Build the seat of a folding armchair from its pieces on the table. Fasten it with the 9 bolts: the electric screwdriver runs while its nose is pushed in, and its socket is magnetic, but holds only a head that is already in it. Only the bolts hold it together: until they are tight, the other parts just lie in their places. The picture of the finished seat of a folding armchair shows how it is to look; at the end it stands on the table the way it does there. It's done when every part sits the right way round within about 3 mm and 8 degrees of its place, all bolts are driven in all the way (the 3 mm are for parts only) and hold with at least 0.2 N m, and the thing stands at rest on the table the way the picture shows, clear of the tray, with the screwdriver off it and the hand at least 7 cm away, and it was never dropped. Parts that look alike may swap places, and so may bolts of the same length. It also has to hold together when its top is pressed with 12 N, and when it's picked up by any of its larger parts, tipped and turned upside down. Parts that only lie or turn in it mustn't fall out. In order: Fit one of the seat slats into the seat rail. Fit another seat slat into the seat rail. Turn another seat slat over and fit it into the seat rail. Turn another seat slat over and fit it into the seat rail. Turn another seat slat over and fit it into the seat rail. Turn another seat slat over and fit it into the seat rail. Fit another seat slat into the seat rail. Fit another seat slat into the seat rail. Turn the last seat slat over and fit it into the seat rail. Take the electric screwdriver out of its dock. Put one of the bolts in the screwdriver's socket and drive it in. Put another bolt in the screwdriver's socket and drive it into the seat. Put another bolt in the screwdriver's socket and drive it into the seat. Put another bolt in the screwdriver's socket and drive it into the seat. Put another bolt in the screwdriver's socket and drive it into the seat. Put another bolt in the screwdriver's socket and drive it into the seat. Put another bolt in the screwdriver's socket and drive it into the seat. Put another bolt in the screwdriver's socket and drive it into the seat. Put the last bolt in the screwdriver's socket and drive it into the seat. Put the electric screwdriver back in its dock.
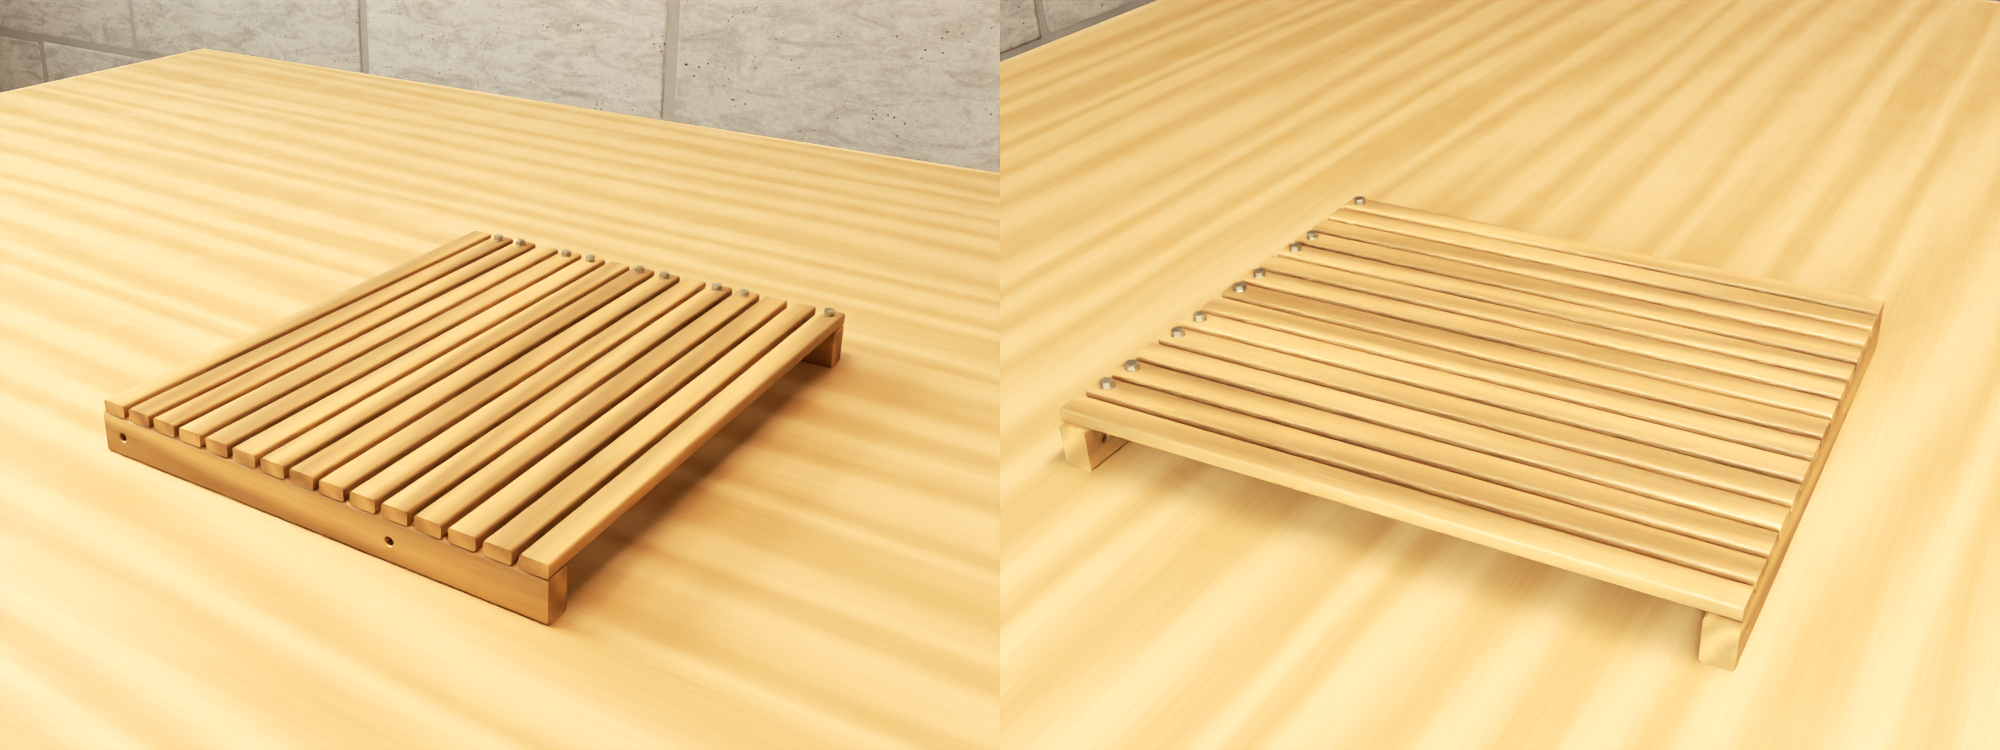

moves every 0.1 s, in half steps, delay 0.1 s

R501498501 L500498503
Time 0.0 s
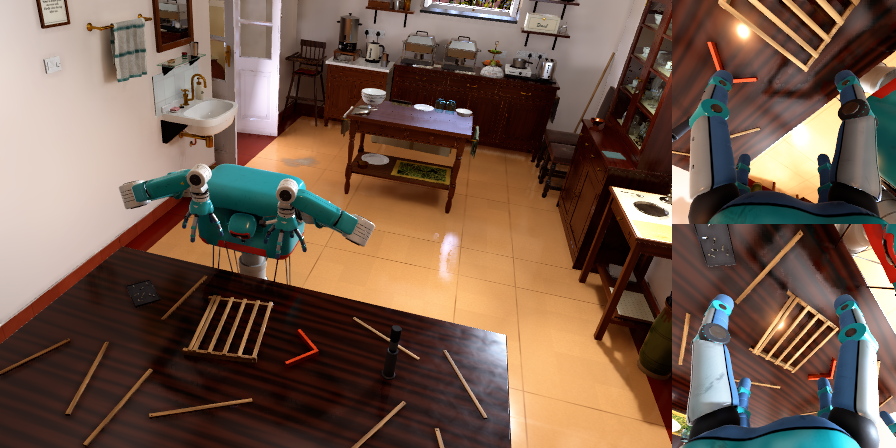C529 R397740653501600501597499474126t500427623i572500623m500572623r428500623e334717670 L474741639500600500403500526126t500573623i573500623m500427623r427500623e537722640

L501496501
R500496503
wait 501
R499498501t500504500i496500500m500496500r504500500 L500500503t500496500i496500500m500504500r504500500
R482502504500504500500t500512500i488500500m500488500r512500500e478494512 L500518500t500488500i488500500m500512500r512500500e510500507
R462508506500508500500t500512500e454484524 L500540494t500488500i488500500m500512500r512500500e519498515
R436516511500514500500t500509499i490500499m500490499r510500499e429474545 L500566492t500490500i489500500m500511500r511500500e528498521
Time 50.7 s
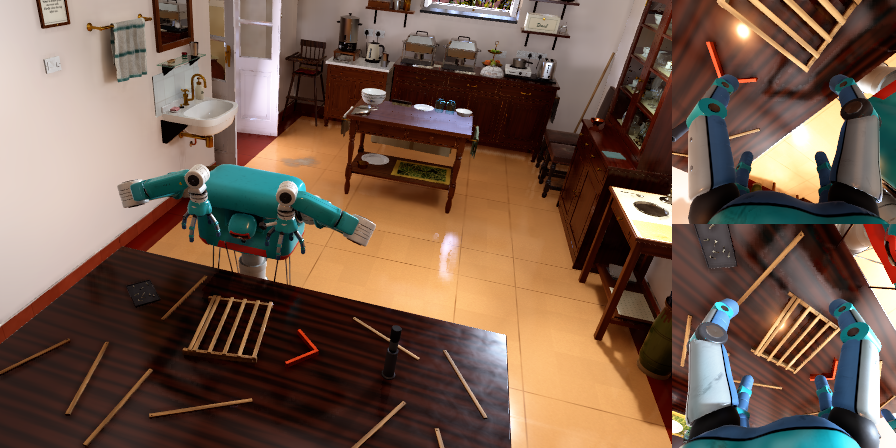C529 R395741653501600501596499472115t500436624i564500624m500564624r436500624e332717671 L474745638500600500403500526116t500564624i564500624m500436624r436500624e538722641

R419522516500518500500t500506499i490500499m500490499r510500499e413466563 L502588490t500494500i489500500m500511500r511500500e530500523
R410526519500520500500t500505500i489500500m500489500r511500500e412470572 L503600489t500495500i489500500m500511500r511500500
R410526519500522500500t500505500i488500500m500488500r512500500 L503600489t500495500i489500500m500511500r511500500
R409530517500522500500t500506500i488500500m500488500r512500500 L503596489t500494500i489500500m500511500r511500500
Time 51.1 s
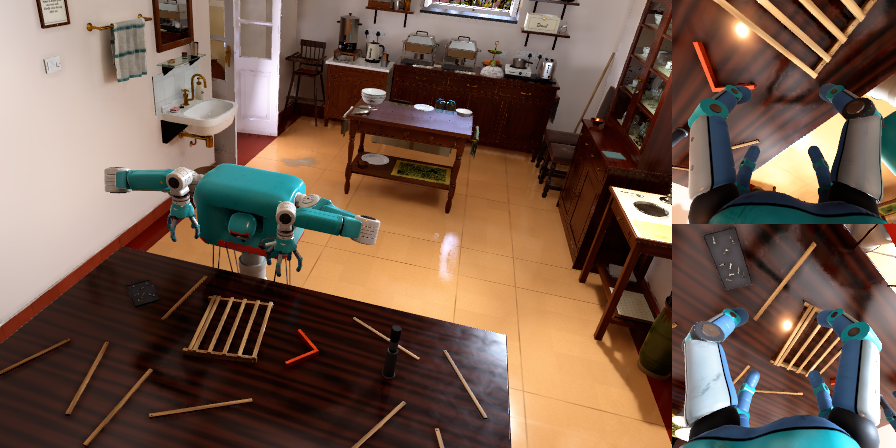C529 R377746656501600500591499459094t500444623i552500623m500552623r448500623e315711683 L474764636500600500403500526093t500555624i551500623m500449623r449500624e544723645

R405532513500520500500t500508500i488500500m500488500r512500500e430522569 L503588489t500493500i489500500m500511500r511500500
R403532514500520500500t500508500i488500500m500488500r512500500 L500566492t500492500i488500500m500511500r511500500
R406532517501522501500t500509500i489500500m500489500r511500500 L499542496t500491500i489500500m500511500r511500500
R409530514499522501500t500508500i495500500m500495500r505500500 L499520499t500492500i495500500m500505500r505500500
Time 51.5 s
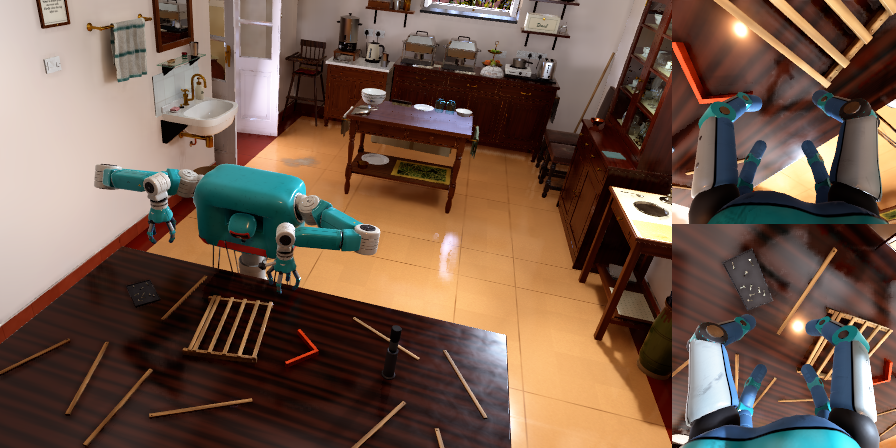C529 R357754659501600500584499445070t500454623i537500623m500537623r463500623e300715698 L474782633500600500403500526072t500546624i538500624m500462624r462500624e545733644

R409530514499520501500t500512500i496500500m500496500r504500500 Lt500489500i495500500m500505500r505500500
R408530516500520500500t500502500i496500499m500496499r504500499 Lt500498499i495500499m500505499r505500499
R408530516501522501500t500509498i483500495m500483495r517500495 Lt500490498i482500495m500518495r518500495
R406530514501522501500t500518495i472500489m500472489r528500489 Lt500482494i472500488m500528488r528500488
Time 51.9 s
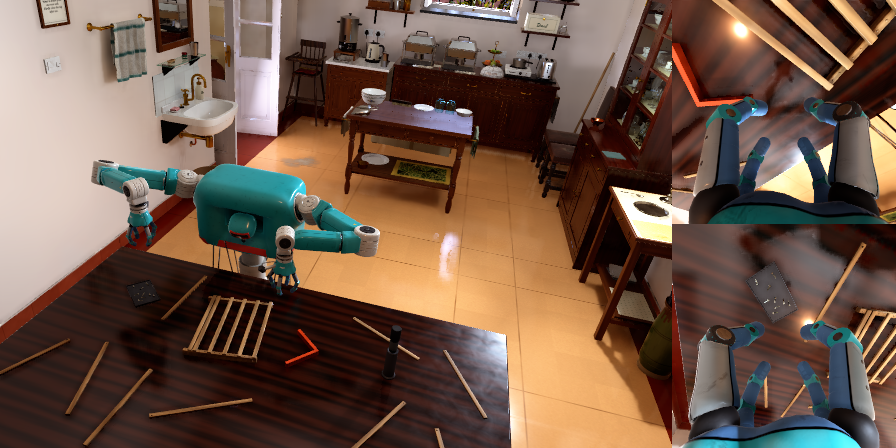C529 R336762662501600500574499433055t500463623i531500623m500531623r469500623e290719714 L474784633500600500403500526056t500538623i531500623m500469623r469500623e545734644

R406532514500520500500t500523492i471500486m500471486r529500486 Lt500478492i472500486m500528486r528500486
R406534514499520501500t500498502i513500504m500513504r487500504 Lt500503502i514500504m500487504r487500504
R408534516499522501500i523500509m500523509r477500509 Li523500509
R406532517500522500500t500488505 Lt500511505
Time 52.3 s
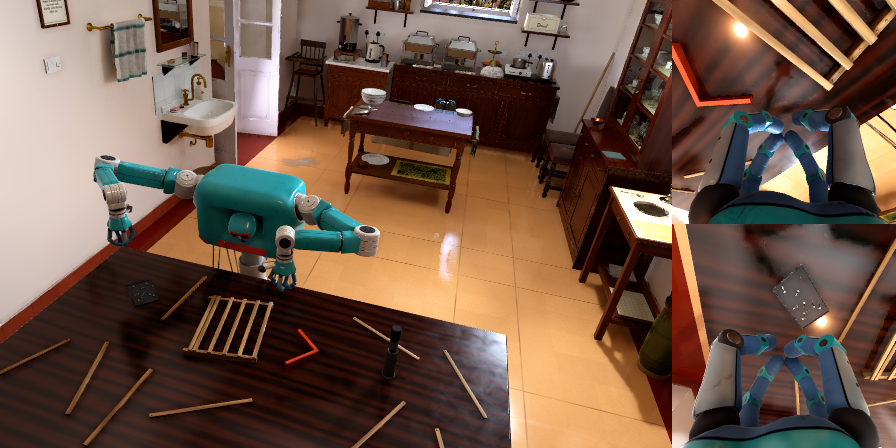C529 R316770664501600500562499422027t500476621i516500618m500516618r484500618e286721729 L474784633500600500403500526028t500525621i516500618m500484618r484500618e545734644

R405530516500520500500
R406530514500520500500
R408530516499522501500
R408530516499522501500
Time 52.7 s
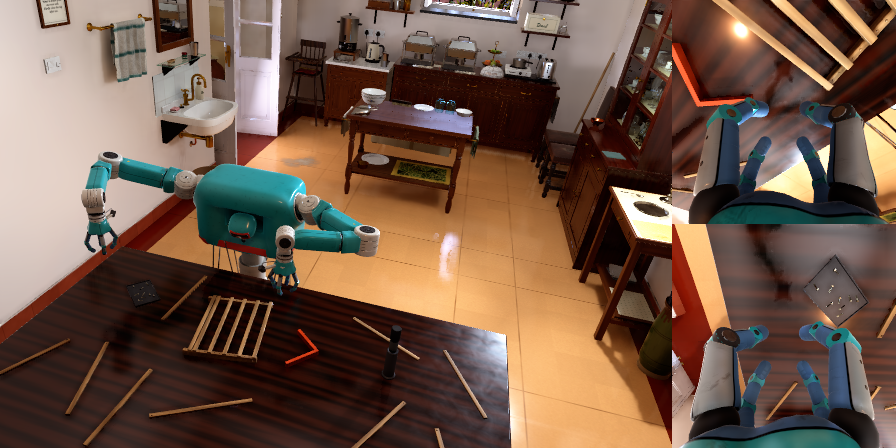C529 R298776667501600500551499414049t500469623i531500623m500531623r469500623e285721739 L474784633500600500403500526049t500532623i531500623m500469623r469500623e545734644

R408530516500520500500
R408530516501520501500
R409530517500522503500
R408530519499522501500
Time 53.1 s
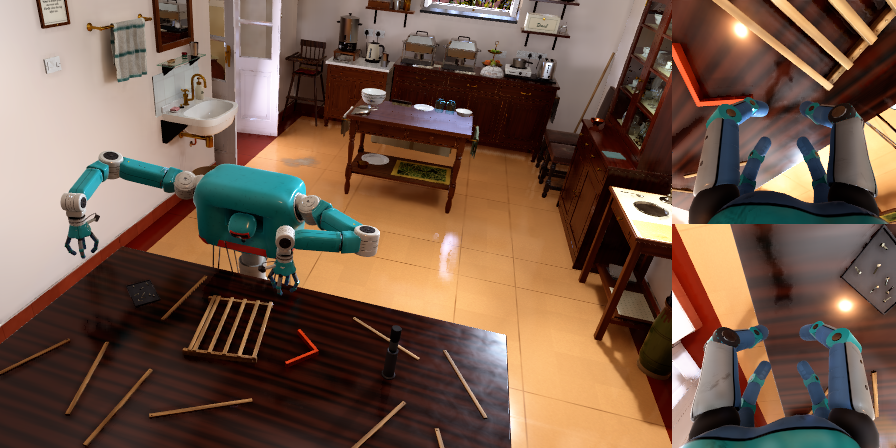C529 R275785670501600500534499406050t500468623i532500623m500532623r468500623e284723742 L474784633500600500403500526050t500532623i531500623m500469623r469500623e545734644

R406528517500520500500
R405528513500520500500
R406530511499522501500e498520472
R410530513499520501500 Le500494500
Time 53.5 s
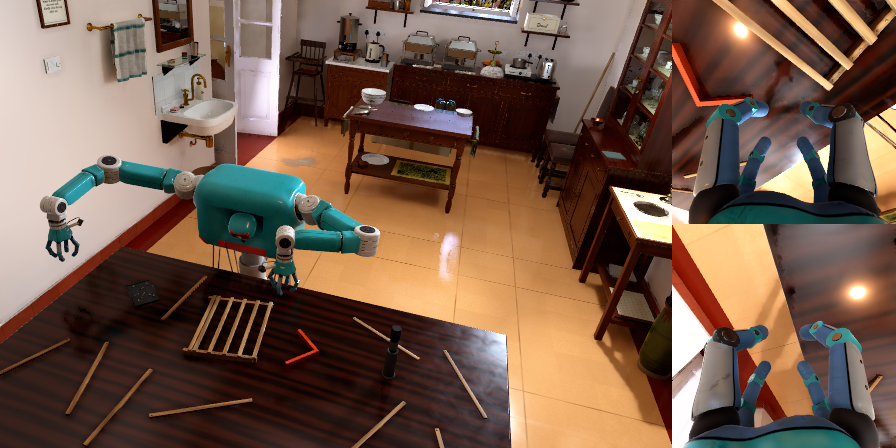C529 R254792673501600499519499402050t500468623i532500623m500532623r468500623e284727740 L474784633500600500403500526050t500532623i531500623m500469623r469500623e545734644

R418524512500518503500
R436520511501516501500
R457516510500510500500
R477504505499504501500
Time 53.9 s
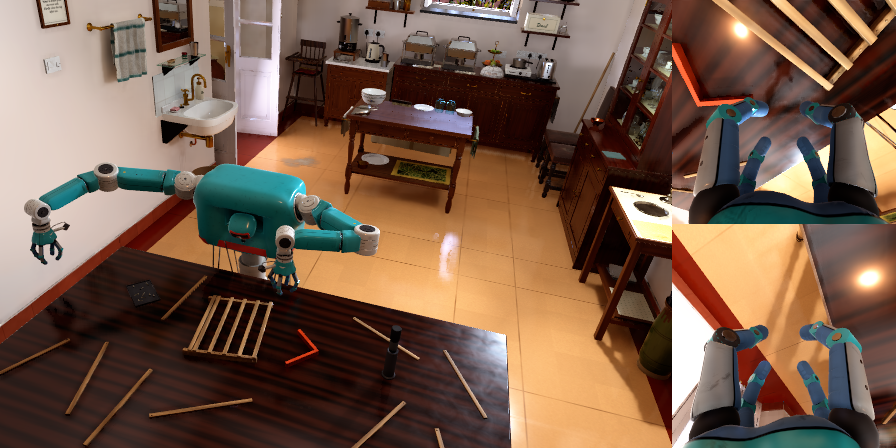C529 R239797675500600499507499400050t500468623i532500623m500532623r468500623e283732732 L474784633500600500403500526050t500532623i531500623m500469623r469500623e545733644

hold
hold
hold
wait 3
R501496499 L501496501 B500500504
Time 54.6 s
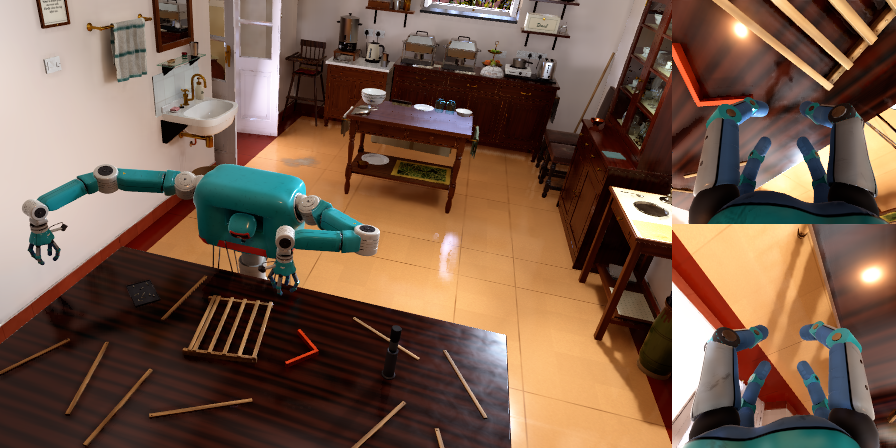C529 R236798676500600499505499400050t500468623i532500623m500532623r468500623e283733731 L474784633500600500403500526050t500532623i531500623m500469623r469500623e545733644

R505496487 L508496503500498500500 B499500512
R511496465500496500500 L520496509500494500500 B498500525
R521496444500492500500 L532498516499492501500 B497501538
R529496434500490500500 L538498519500490500500 B496502547
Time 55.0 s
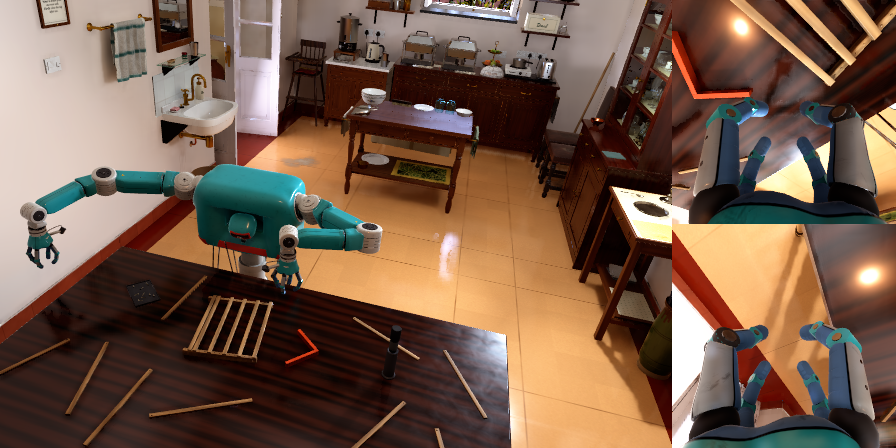C529 R239798666500600499510499400050t500468623i532500623m500532623r468500623e284734723 L479784636500600500402500521050t500532623i531500623m500469623r469500623e550733650

R532498434500490500500 L536498518500490500500 B495503556
R533498444500490500500 L533496518500492500500 B494504564
R535496453501492501500 L532496519500492500500 B494506572
R535496459501492501500 L529498519500492500500 B494508578
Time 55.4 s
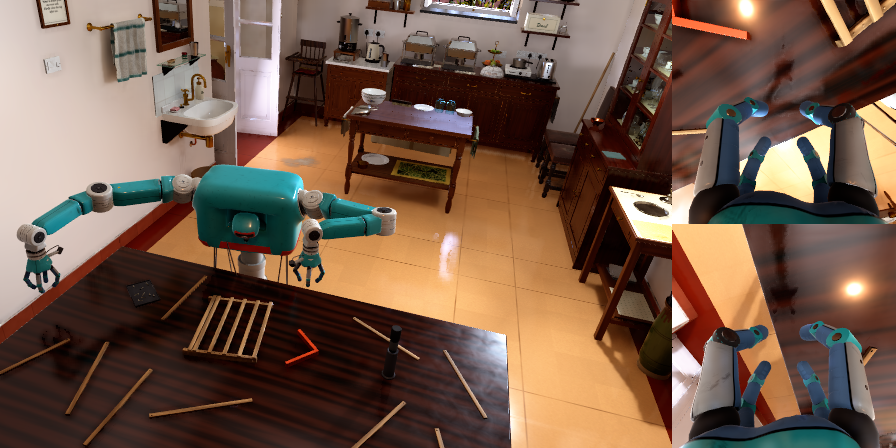C529 R258798627501600499532499405050t500468623i532500623m500532623r468500623e291737693 L499784651500600500400500499050t500532623i531500623m500469623r469500623e565730680

R538498461500492500500 L528498518500494500500 B493510583
R532498473 L521496516500496500500 B493512586
R527496485500498500500 L518494516500496500500 B494515588
R521498491500498500500 L517498509 B495517587
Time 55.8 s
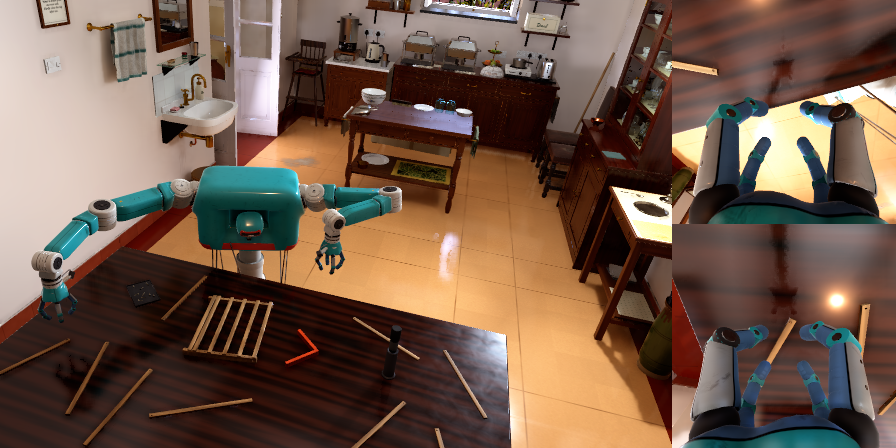C529 R291798590501600499555499416050t500468623i532500623m500532623r468500623e306738662 L518784675500600500404500473050t500532623i531500623m500469623r469500623e574726721

R513498499 L511498503 B497519584
R501496510 L506496500 B498521577
R484498521500504500500 L502498487500504500500 B499524564
R458498534500508500500 L494498476500508500500e502508470 B500526552
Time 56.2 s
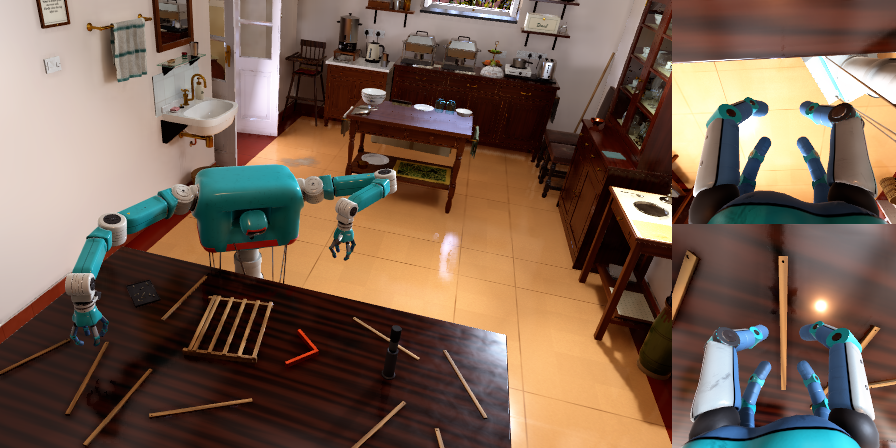C529 R328798566501600500572499431050t500468623i532500623m500532623r468500623e323738639 L530784699500600500412499452050t500532623i531500623m500469623r469500623e571724758

R447498540500510500500 L492496469499510499500 B500528539
R437496541500512500500 L493496463500512500500 B500529523
R431496543499512499500 L488496461500512500500 B501530514
R439494541499510499500 L490496466500510500500
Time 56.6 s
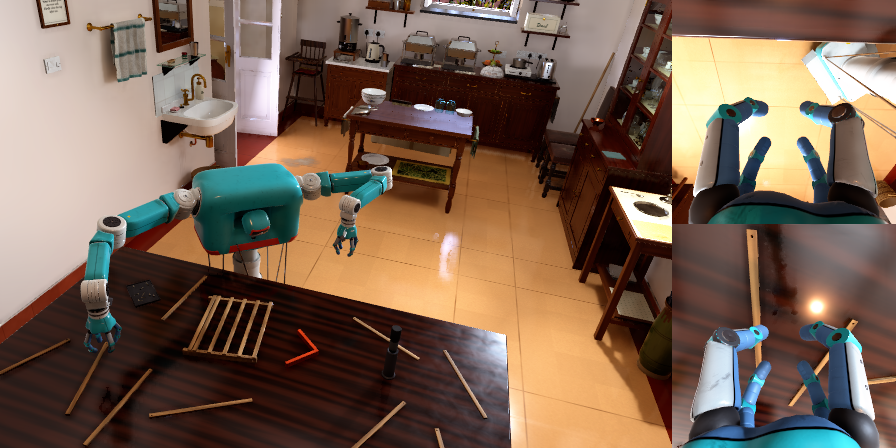C529 R337799562500600500575500434050t500468623i532500623m500532623r468500623e323736634 L532784704500600500415499448050t500532623i531500623m500469623r469500623e568727767

R448498535500510500500 L492498469500510500500
R455498528500508500500 L491498476500508497500
R471496519 L493496484499504499500
R487496510501502499500 L497498494500502500500
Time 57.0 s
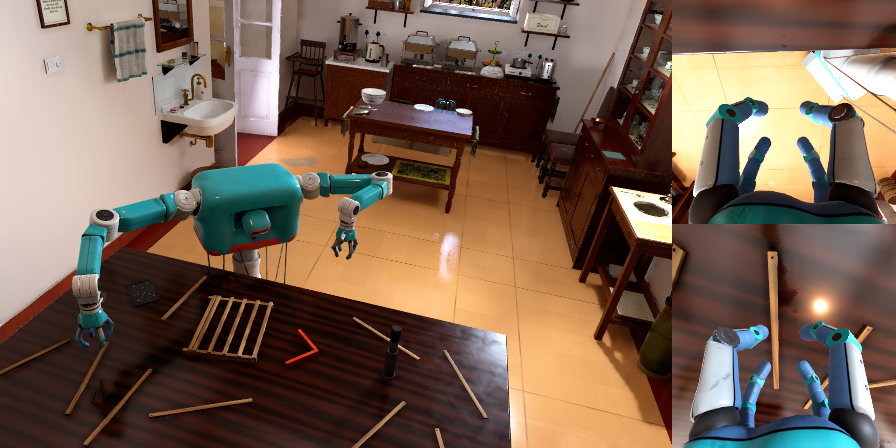C529 R328798567500600499572499430050t500468623i532500623m500532623r468500623e315732639 L531784699500600500412500453050t500532623i531500623m500469623r469500623e569731760

R498496504 L499498501
R503496500500500500500 L498498504
R506498497 L500496506
hold
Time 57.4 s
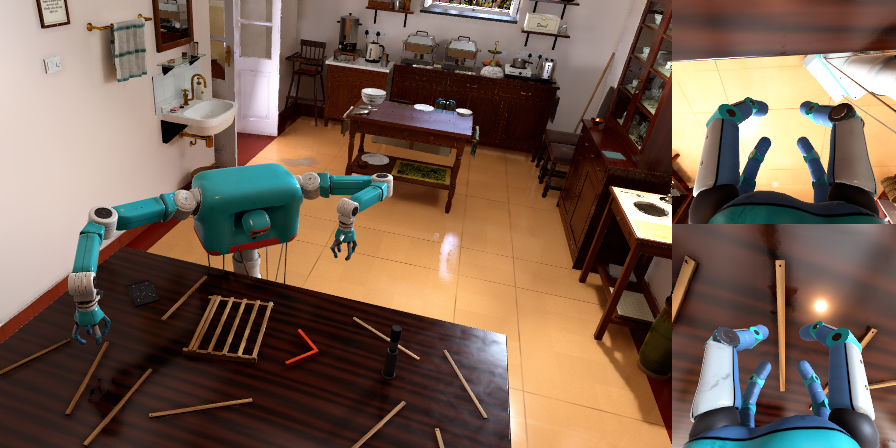C529 R325798569501600499571499429050t500468623i532500623m500532623r468500623e314732640 L530784697500600500411500454050t500532623i531500623m500469623r469500623e569731758

R501496499
R499498501 L499498501 B500500500
hold
hold
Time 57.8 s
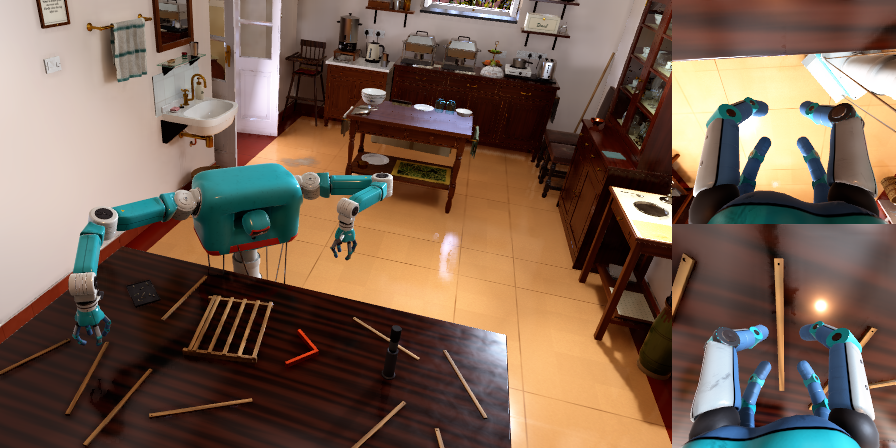C529 R326799569501600499570499429050t500468623i532500623m500532623r468500623e314732640 L530784698500600500411500454050t500532623i531500623m500469623r469500623e569731759

hold
L500496500
hold
hold
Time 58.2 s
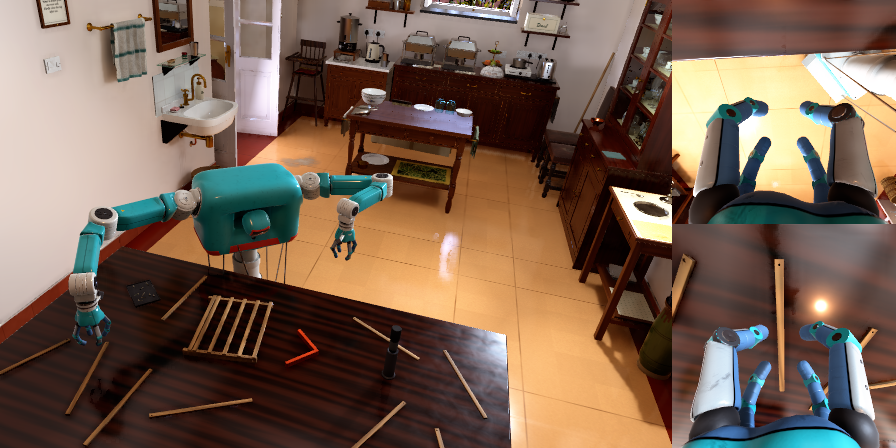C529 R326799569501600499571499429050t500468623i532500623m500532623r468500623e314732640 L530784698500600500411500454050t500532623i531500623m500469623r469500623e569731759

hold
hold
hold
hold
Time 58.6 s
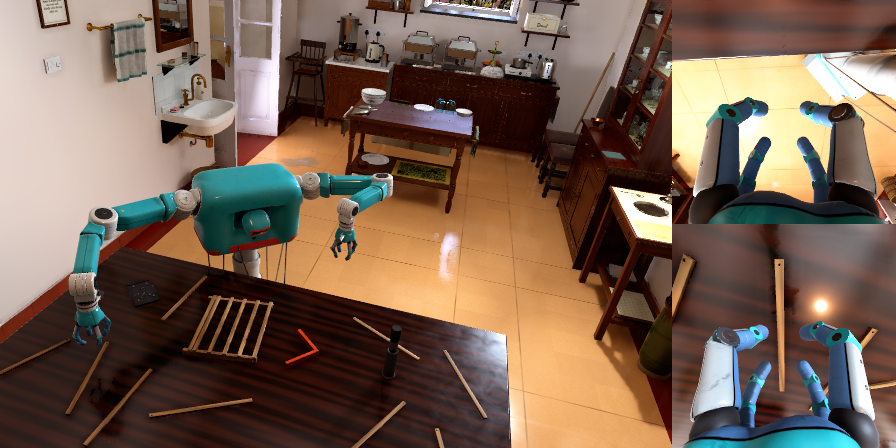C529 R326799569501600499571499429050t500468623i532500623m500532623r468500623e314732640 L530784698500600500411500454050t500532623i531500623m500469623r469500623e569731759

hold
hold
hold
hold
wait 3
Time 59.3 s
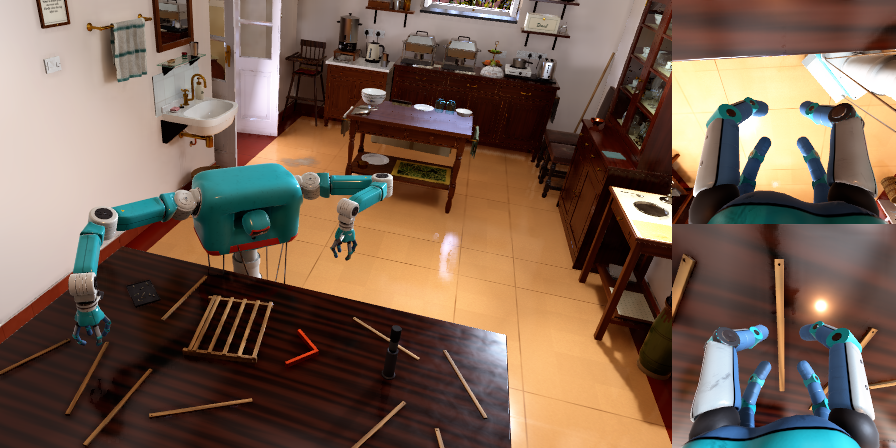C529 R326799569501600499571499429050t500468623i532500623m500532623r468500623e314732640 L530784698500600500411500454050t500532623i531500623m500469623r469500623e569731759

hold
hold
hold
hold
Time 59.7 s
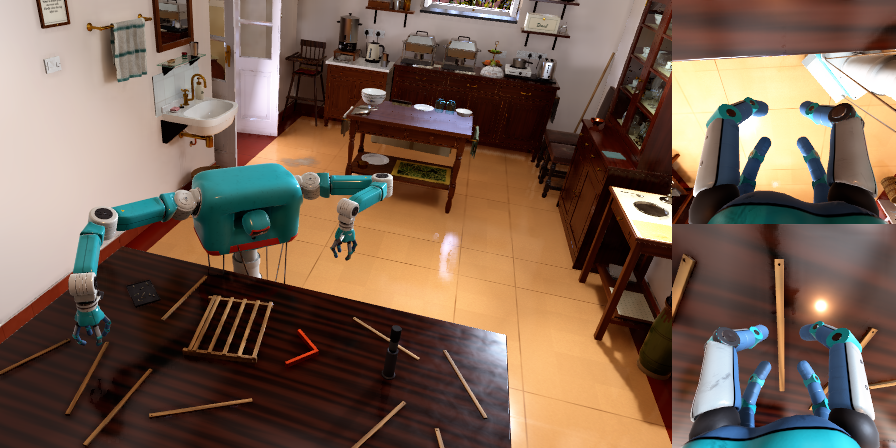C529 R326799569501600499571499429050t500468623i532500623m500532623r468500623e314732640 L530784698500600500411500454050t500532623i531500623m500469623r469500623e569731759

hold
hold
hold
hold
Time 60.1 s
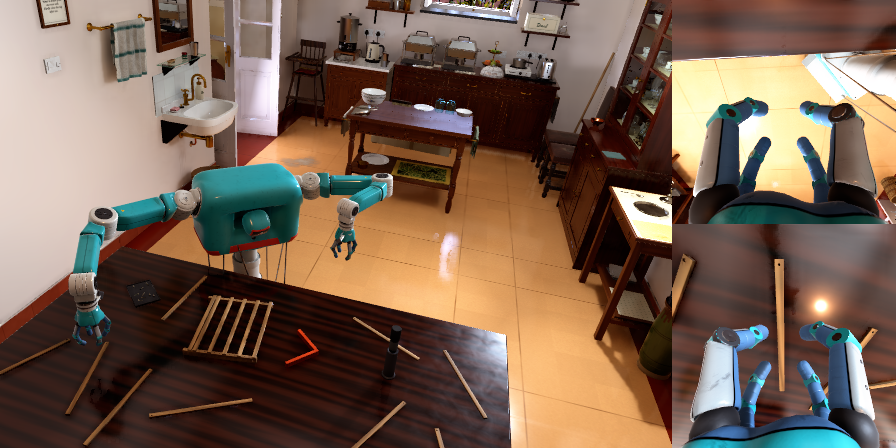C529 R326799569501600499571499429050t500468623i532500623m500532623r468500623e314732640 L530784698500600500411500454050t500532623i531500623m500469623r469500623e569731759

hold
hold
hold
hold
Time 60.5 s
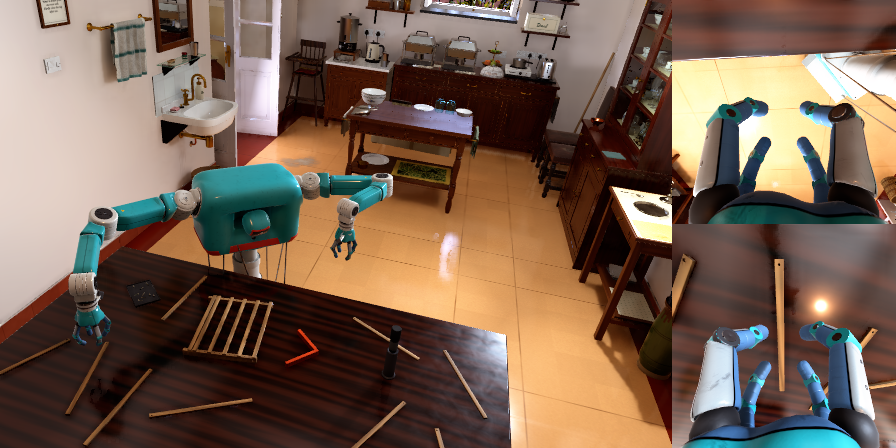C529 R326799569501600499571499429050t500468623i532500623m500532623r468500623e314732640 L530784698500600500411500454050t500532623i531500623m500469623r469500623e569731759

hold
hold
hold
hold
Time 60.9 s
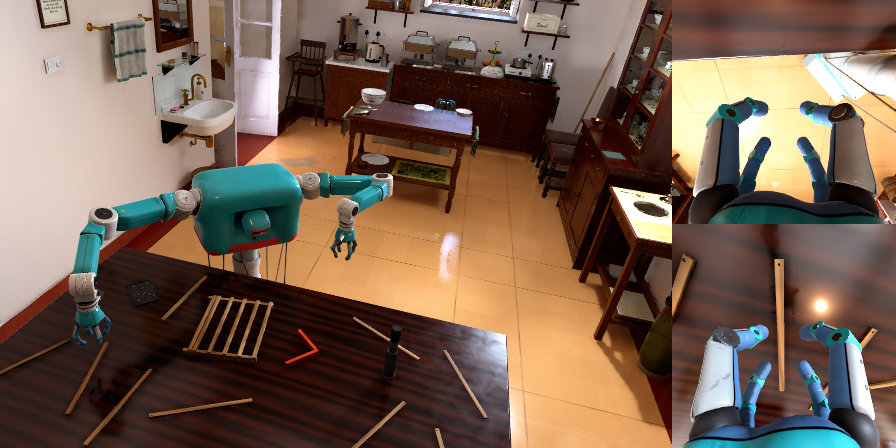C529 R326799569501600499571499429050t500468623i532500623m500532623r468500623e314732640 L530784698500600500411500454050t500532623i531500623m500469623r469500623e569731759

hold
hold
hold
hold
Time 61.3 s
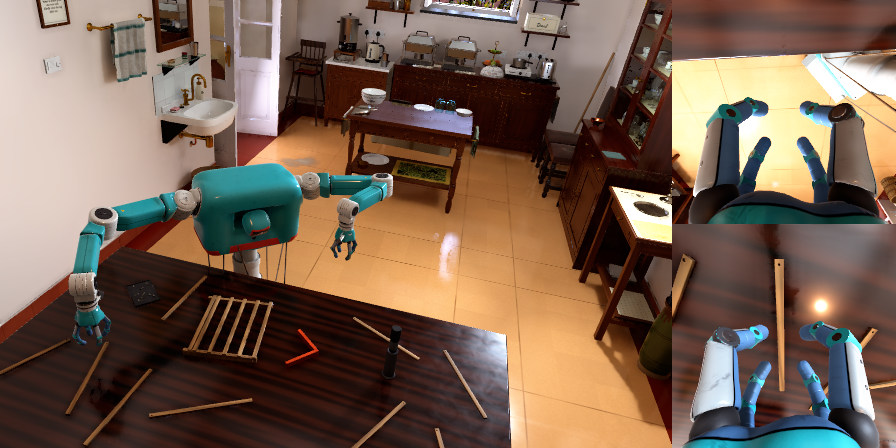C529 R326799569501600499571499429050t500468623i532500623m500532623r468500623e314732640 L530784698500600500411500454050t500532623i531500623m500469623r469500623e569731759

hold
hold
hold
hold
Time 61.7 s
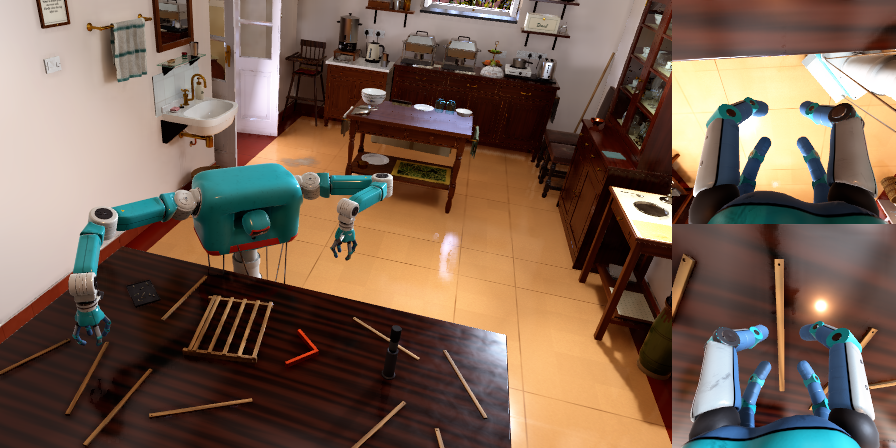C529 R326799569501600499571499429050t500468623i532500623m500532623r468500623e314732640 L530784698500600500411500454050t500532623i531500623m500469623r469500623e569731759

hold
hold
hold
hold
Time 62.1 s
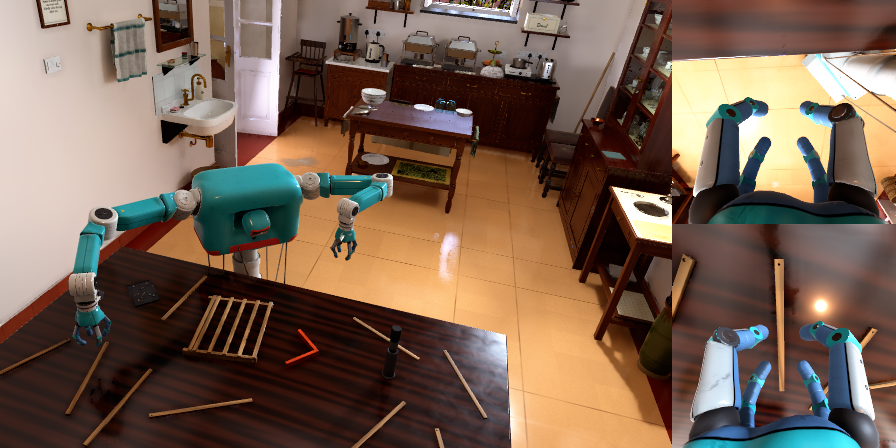C529 R326799569501600499571499429050t500468623i532500623m500532623r468500623e314732640 L530784698500600500411500454050t500532623i531500623m500469623r469500623e569731759

hold
hold
hold
hold
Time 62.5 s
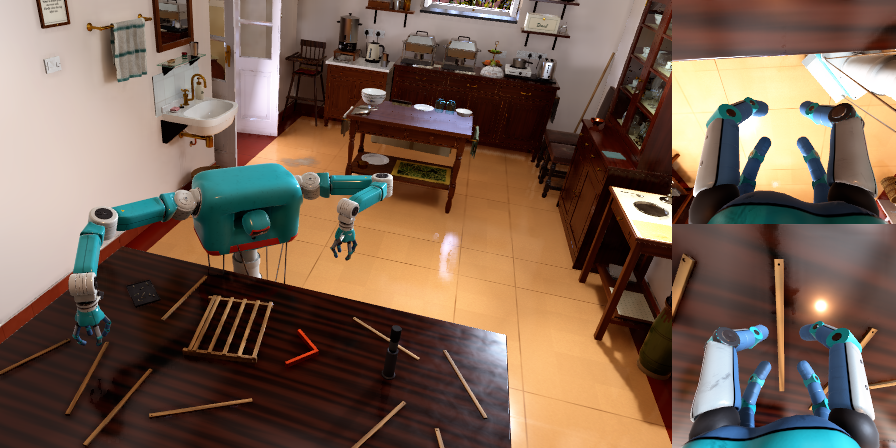C529 R326799569501600499571499429050t500468623i532500623m500532623r468500623e314732640 L530784698500600500411500454050t500532623i531500623m500469623r469500623e569731759

hold
hold
hold
hold
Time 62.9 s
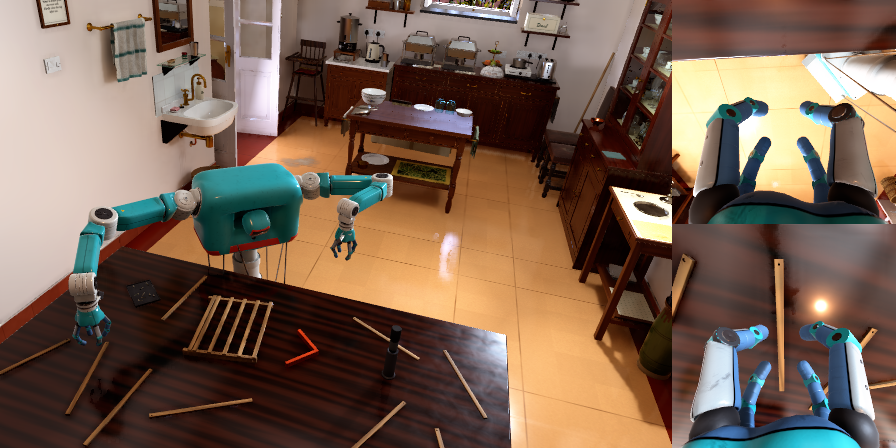C529 R326799569501600499571499429050t500468623i532500623m500532623r468500623e314732640 L530784698500600500411500454050t500532623i531500623m500469623r469500623e569731759

hold
hold
hold
hold
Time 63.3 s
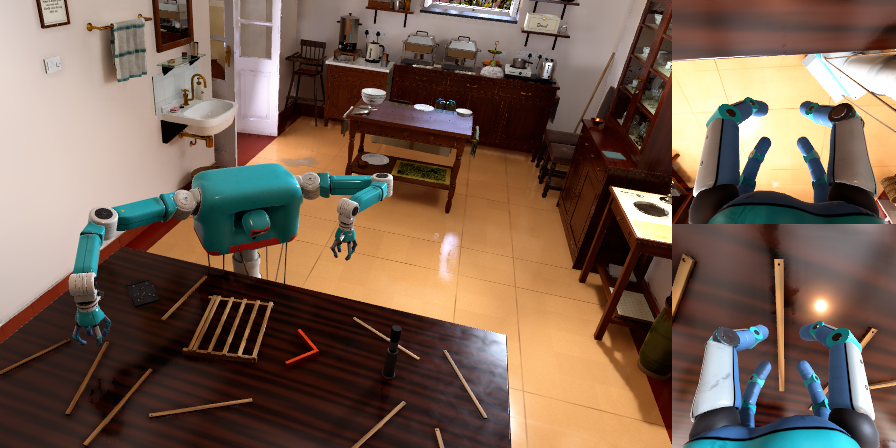C529 R326799569501600499571499429050t500468623i532500623m500532623r468500623e314732640 L530784698500600500411500454050t500532623i531500623m500469623r469500623e569731759

hold
hold
hold
hold
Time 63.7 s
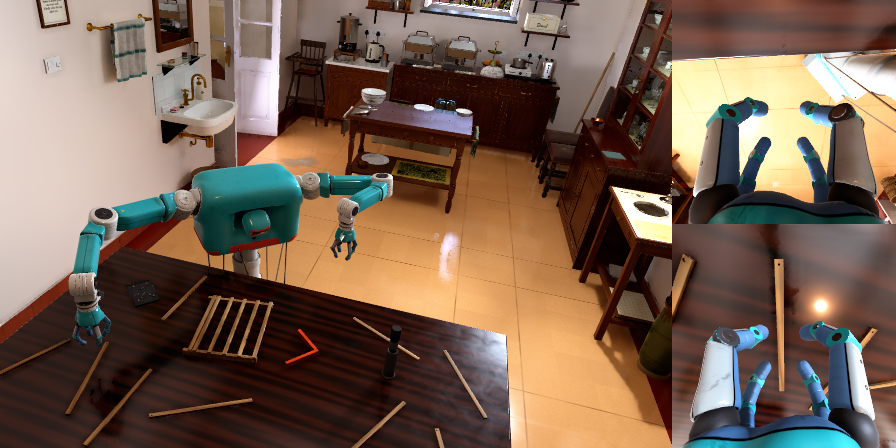C529 R326799569501600499571499429050t500468623i532500623m500532623r468500623e314732640 L530784698500600500411500454050t500532623i531500623m500469623r469500623e569731759

hold
hold
hold
hold
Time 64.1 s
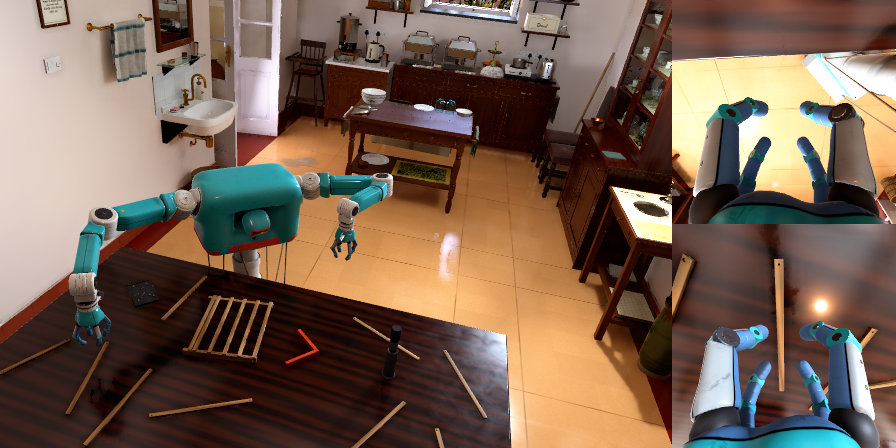C529 R326799569501600499571499429050t500468623i532500623m500532623r468500623e314732640 L530784698500600500411500454050t500532623i531500623m500469623r469500623e569731759

hold
hold
hold
hold
